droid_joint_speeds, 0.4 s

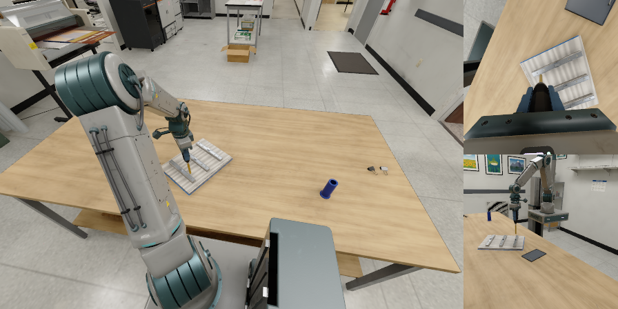R joints 48 31 -27 109 21 45 54, 236 -444 186, 2 2 -100, 63 -78 0, 29. Torso joints 533. Base. Head -80 47. Camera -63 71 785, 12 -67 -73, -98 -17 0

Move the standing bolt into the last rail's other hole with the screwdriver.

[0.03, -0.01, 0.01, 0.07, 0.02, -0.06, -0.06, 1.00, 0.000, 0.000, 0.000, 0.000, 0.00, 0.00]
